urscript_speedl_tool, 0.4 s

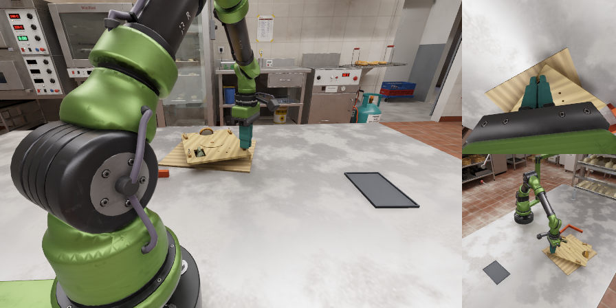R 43 256 619, 0 100 0, -49 0 -87, 6. Camera 314, -1 43 90, 100 1 0

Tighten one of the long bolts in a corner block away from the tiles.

speedl(in_tool([0.000, 0.010, 0.000, 0.00, 0.00, 1.44]), a=5)
rq_move(236)
